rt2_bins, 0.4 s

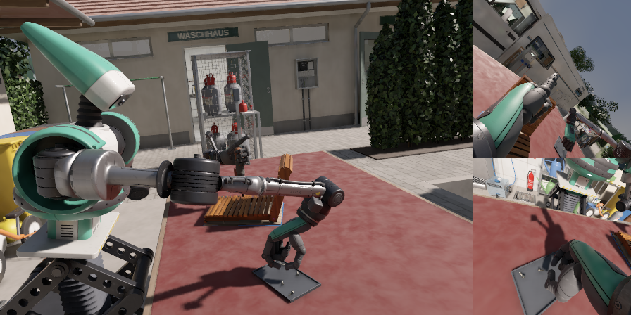R 529 -248 26, -15 -28 -95, -89 46 0, 1, tips 18 35 106, 19 58 108, 7 44 74, -10 40 66, -21 39 60. L 510 213 223, 0 -100 7, -99 -1 -15, 0, tips 66 -95 80, 21 -44 77, 5 -43 77, -11 -36 73, -29 -43 75. Base. Camera 361 -936 481, 11 97 -22, 99 -14 -9

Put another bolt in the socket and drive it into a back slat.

0 128 128 128 128 128 128 253 128 128 128 128 128 128 128 128 128 128 128 128 128 128 128 128 128 128 128 128 128 254 128 128 128 128 128 128 128 128 128 128 128 128 128 128 128 128 128 128
